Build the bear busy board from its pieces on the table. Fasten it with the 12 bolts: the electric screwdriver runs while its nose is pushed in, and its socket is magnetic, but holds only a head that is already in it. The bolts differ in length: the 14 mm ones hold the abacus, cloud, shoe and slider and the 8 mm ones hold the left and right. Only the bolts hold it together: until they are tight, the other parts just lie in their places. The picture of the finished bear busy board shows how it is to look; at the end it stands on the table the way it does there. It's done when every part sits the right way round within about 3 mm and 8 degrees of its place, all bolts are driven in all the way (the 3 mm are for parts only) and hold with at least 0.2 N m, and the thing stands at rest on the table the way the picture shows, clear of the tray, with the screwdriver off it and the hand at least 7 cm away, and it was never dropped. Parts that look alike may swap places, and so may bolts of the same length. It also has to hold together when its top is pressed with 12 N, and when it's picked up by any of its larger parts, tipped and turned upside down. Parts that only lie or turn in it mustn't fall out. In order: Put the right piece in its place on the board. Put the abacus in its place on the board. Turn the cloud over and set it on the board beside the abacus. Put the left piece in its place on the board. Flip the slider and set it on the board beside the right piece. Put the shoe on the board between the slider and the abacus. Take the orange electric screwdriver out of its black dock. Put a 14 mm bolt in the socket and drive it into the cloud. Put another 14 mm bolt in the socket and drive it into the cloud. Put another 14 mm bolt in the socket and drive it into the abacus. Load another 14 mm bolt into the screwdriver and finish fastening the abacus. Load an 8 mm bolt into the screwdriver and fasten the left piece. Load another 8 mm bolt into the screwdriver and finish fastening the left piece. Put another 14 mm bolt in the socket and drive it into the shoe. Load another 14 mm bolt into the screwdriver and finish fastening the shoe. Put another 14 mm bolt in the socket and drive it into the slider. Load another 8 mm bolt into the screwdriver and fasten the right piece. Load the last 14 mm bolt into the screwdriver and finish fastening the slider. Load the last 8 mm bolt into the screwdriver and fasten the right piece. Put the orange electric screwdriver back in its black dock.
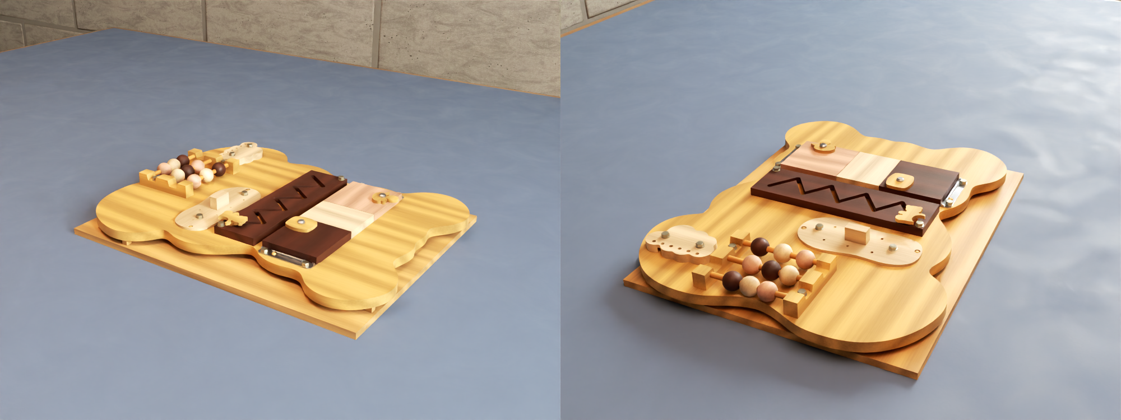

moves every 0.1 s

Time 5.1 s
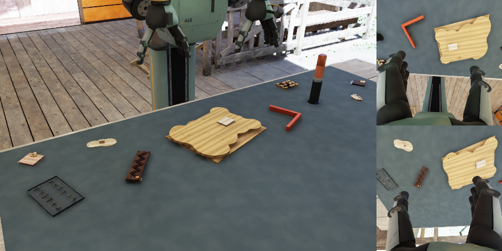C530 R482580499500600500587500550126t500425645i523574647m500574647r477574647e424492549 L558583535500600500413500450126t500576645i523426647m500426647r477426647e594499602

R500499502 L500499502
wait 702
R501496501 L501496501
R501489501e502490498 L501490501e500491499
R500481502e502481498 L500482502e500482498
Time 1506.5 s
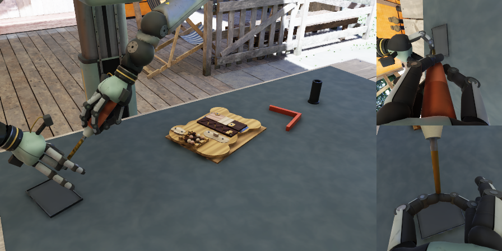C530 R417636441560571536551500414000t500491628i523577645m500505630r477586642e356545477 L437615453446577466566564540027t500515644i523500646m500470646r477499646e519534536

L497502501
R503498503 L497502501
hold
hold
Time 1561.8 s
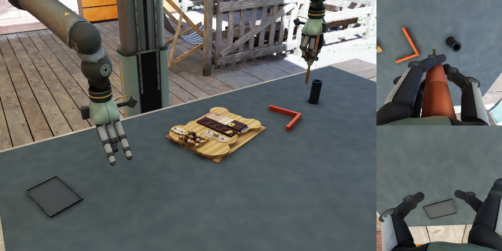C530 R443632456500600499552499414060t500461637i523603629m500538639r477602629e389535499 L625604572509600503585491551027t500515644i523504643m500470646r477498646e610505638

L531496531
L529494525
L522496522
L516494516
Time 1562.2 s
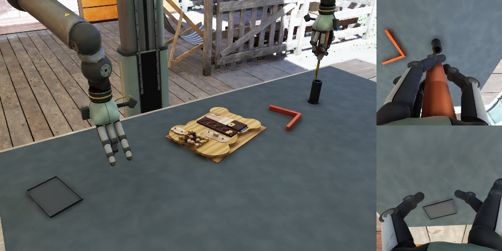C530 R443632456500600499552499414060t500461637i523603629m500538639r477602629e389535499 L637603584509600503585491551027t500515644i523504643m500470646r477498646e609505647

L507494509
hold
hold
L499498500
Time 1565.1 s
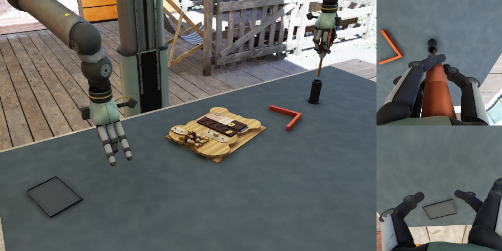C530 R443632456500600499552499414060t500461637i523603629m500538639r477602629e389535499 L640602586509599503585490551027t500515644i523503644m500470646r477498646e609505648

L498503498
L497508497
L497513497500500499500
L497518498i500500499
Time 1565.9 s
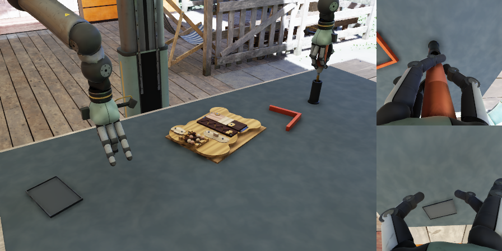C530 R443632456500600499552500414060t500461637i523603629m500538639r477602629e389535499 L639619584510599504585489551027t500515644i523504643m500470646r477498646e610510642

L500521501i500500501e501507489
L498515501
L498507498
L497507501
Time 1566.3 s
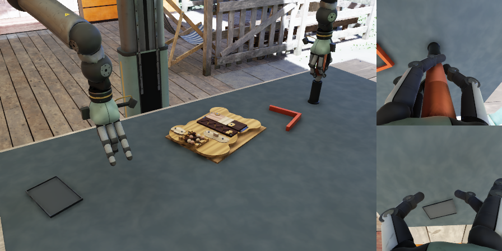C530 R443632456500600499552499414060t500461637i523603629m500538639r477602629e389535499 L639627584510599504585489551027t500515644i523503644m500470646r477498646e610513639

L499505500
L500504500
L499502500
hold
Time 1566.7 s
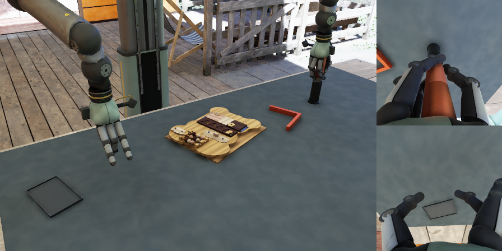C530 R443632456500600499552499414060t500461637i523603629m500538639r477602629e389535499 L639630584510599504585489551027t500515644i523504644m500470646r477498646e610514638

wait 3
Li500500499
hold
L498499500t500491497m500515496
Lt500501500i500500501m500501500
Li500499501m500499500
Lr500499500
Lt500500499i500498500m500499500r500498500
Lt500501499i500497500r500497500
Lt500504500i500492501m500495500r500492501
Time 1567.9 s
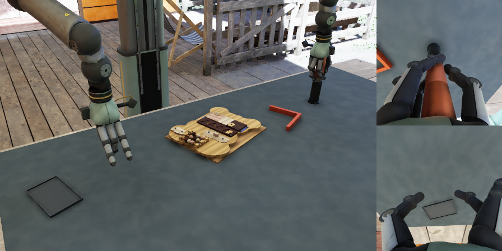C530 R443632456500600499552499414060t500461637i523603629m500538639r477602629e389535499 L639630584510599504585489551033t500518644i523503644m500468647r477498646e610514638

Lt500510500i500484501m500492499r500485500
Lt500514500i500477501m500490499r500476500
Lt500513500i500470501m500489500r500468499
L498500500t500512500i500464500m500488500r500470499
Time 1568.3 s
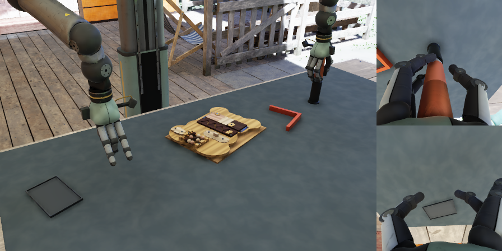C530 R443632456500600499552499414060t500461637i523603629m500538639r477602629e389535499 L639630584510599503585489551056t500531644i523479645m500457646r477474645e610514638

Lt500512500i500464499m500488500r500471498
Lt500512501i500482501m500488500r500487501
Lt500513500i500492502m500488500r500493502
Lt500509500i500500502m500492500
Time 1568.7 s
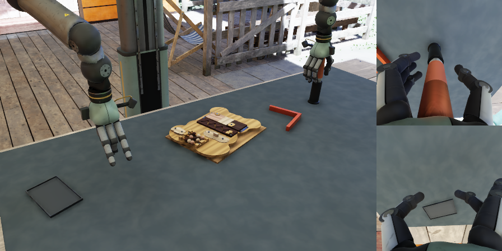C530 R443632456500600499552499414060t500461637i523603629m500538639r477602629e389535499 L639630583510599503585490551083t500543645i523454646m500443647r477455646e610514637

Lt500504500m500497500
Lm500501500
Li500501501m500502500
Lm500503500
Lm500503500
L499495501m500503500
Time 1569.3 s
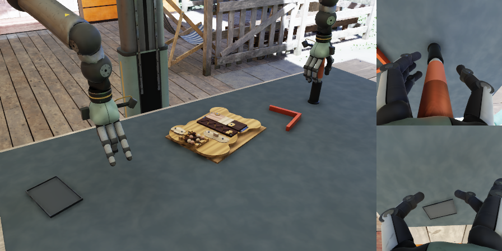C530 R443632456500600499552499414060t500461637i523603629m500538639r477602629e389535499 L639630584510599504585490551085t500546645i523456647m500444647r477455646e610514637

L498486501m500503500
L497476500m500503500
L496468500m500503500
L494463500m500503500
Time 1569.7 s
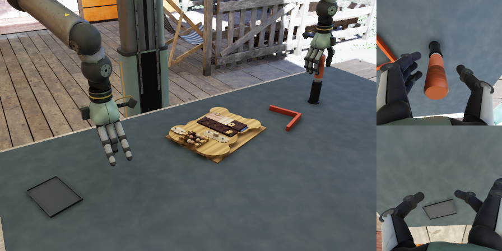C530 R443632456500600499552499414060t500461637i523603629m500538639r477602629e389535499 L638619583510599503585489551082t500546645i523456647m500447647r477455646e610511642

L493460500m500503500
L494460500m500504500
L496460499
L497466500m500504500e499487502
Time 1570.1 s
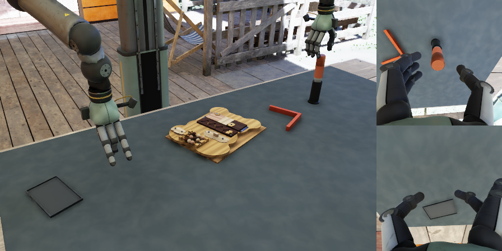C530 R443632456500600499552499414060t500461637i523603629m500538639r477602629e389535499 L636601583511599503585489551078t500546645i523456647m500451647r477455646e609506647

L498475501m500503500
L498484501m500503500
L499493501m500503500
Lm500503500
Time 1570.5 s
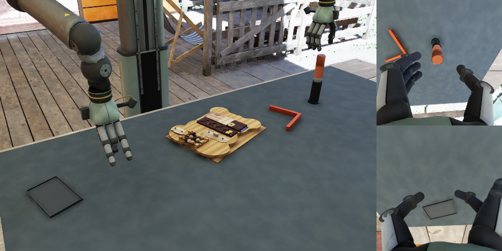C530 R443632456500600499552499414060t500461637i523603629m500538639r477602629e389536499 L636596583510599503585489551075t500546645i523456647m500454646r477455646e609503648

hold
L499499501
hold
hold
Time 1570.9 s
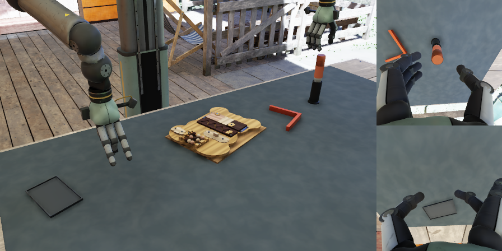C530 R443632456500600499552499414060t500461637i523603629m500538639r477602629e389536499 L636596583510599504585489551073t500546645i523456647m500455647r477455646e609503648

hold
hold
hold
hold
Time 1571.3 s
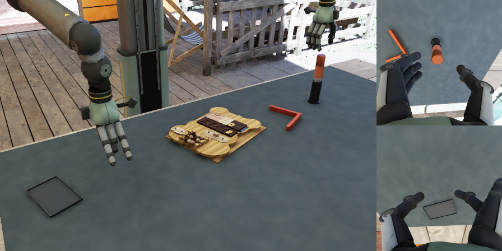C530 R443632456500600499552499414060t500461637i523603629m500538639r477602629e389536499 L636596583510599504585489551073t500546645i523456647m500455647r477455646e609503648

done
